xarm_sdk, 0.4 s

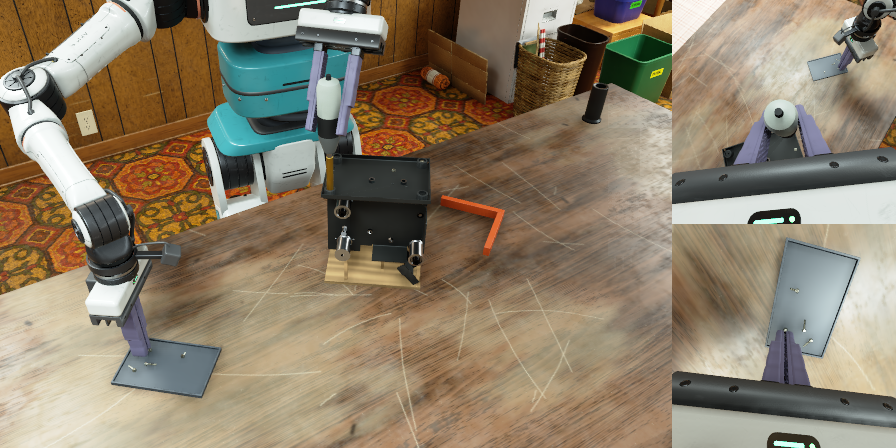R 511 -416 15, 0 0 -100, 89 -46 0, 2. L 468 -71 325, 46 -36 -81, -62 -78 0, 37. Base. Camera 1245 -359 798, -73 28 -63, 37 93 -1
right.set_servo_cartesian([511.3, -416.5, 15.0, 179.8, -0.1, 62.9])
right.set_gripper_position(11)
left.set_servo_cartesian([467.8, -70.9, 324.5, -180.0, -35.7, -38.4])
left.set_gripper_position(244)
base.move(0.0, 0.0, 0.0)

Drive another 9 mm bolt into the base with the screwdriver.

right.set_servo_cartesian([511.4, -416.6, 14.0, 179.9, -0.1, 62.9])
right.set_gripper_position(1)
left.set_servo_cartesian([468.0, -70.8, 338.5, -180.0, -35.3, -38.5])
left.set_gripper_position(178)
base.move(-0.2, 0.0, 0.0)
